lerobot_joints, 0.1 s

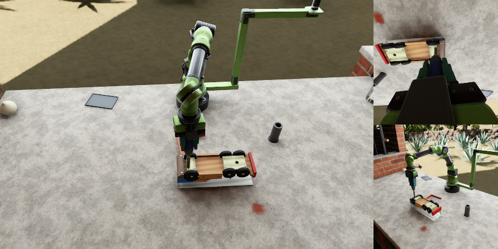R joints -8 30 -24 72 -17 96 -50, 479 -60 989, 0 0 -100, 10 -100 0, 33. Camera 1060 -115 1685, -70 6 -71, 7 100 1
{"j1.pos": -8.2, "j2.pos": 29.9, "j3.pos": -24.0, "j4.pos": 72.1, "j5.pos": -17.1, "j6.pos": 96.0, "j7.pos": -49.7, "grip.pos": 35}

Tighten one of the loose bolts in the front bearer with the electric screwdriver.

{"j1.pos": -8.3, "j2.pos": 30.0, "j3.pos": -23.9, "j4.pos": 73.1, "j5.pos": -16.5, "j6.pos": 94.6, "j7.pos": -49.1, "grip.pos": 24}
